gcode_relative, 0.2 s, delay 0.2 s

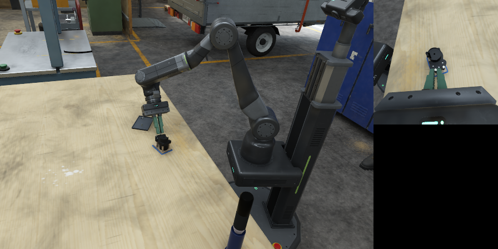R 514 20 820, -22 58 -78, 94 35 0, 6. Base. Camera 494 1000 1488, -8 -84 -54, -100 5 6

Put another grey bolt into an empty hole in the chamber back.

G91 G1 X-0.2 Y0.1 Z-2.0 A0.0 B0.0 C0.0 S0.0
